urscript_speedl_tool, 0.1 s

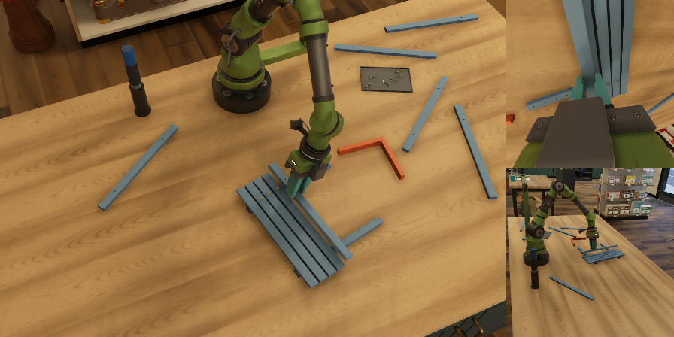R 98 1110 719, -26 95 -17, -80 -31 -52, 21. Camera 1171, 0 82 57, 100 1 0

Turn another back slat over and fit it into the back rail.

speedl(in_tool([0.000, -0.028, 0.029, 0.00, 0.00, 0.00]), a=5)
rq_move(206)
